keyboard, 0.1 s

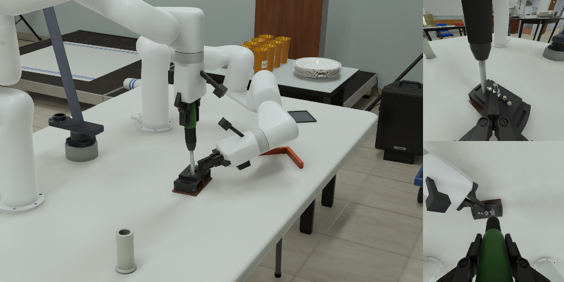R -49 564 1585, 1 100 1, -47 1 -88, 37. L 0 720 1618, -90 29 -33, -35 1 94, 0. Camera 786, 1 37 93, 100 -2 0

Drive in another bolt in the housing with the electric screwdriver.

R> r4 x37
